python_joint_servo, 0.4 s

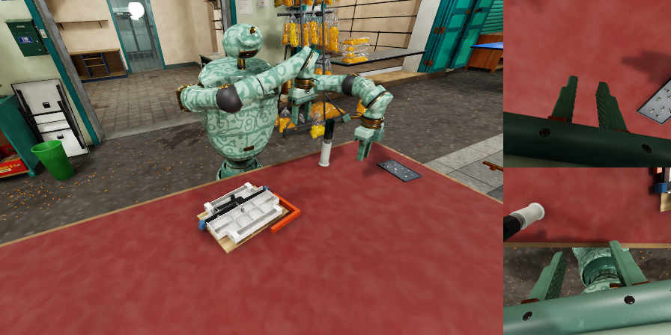R joints 115 -11 -72 78 148 -137 -50, 425 122 255, 0 0 -100, 25 -97 0, 56. L joints 108 40 -88 77 129 -116 89, 620 274 144, 1 0 -100, -24 97 0, 25. Torso joints 199. Base. Camera 1131 -384 598, -77 31 -55, 40 91 -5
right.servo_j([2.002, -0.199, -1.261, 1.369, 2.592, -2.395, -0.873])
right.gripper.move(0.056)
left.servo_j([1.881, 0.702, -1.529, 1.337, 2.258, -2.025, 1.554])
left.gripper.move(0.025)
torso.move(0.199)
base.move(0.000, 0.000, 0.000)

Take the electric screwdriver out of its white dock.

right.servo_j([2.000, -0.193, -1.260, 1.375, 2.592, -2.394, -0.873])
left.servo_j([1.882, 0.697, -1.530, 1.335, 2.259, -2.026, 1.556])
base.move(-0.001, 0.090, 0.002)
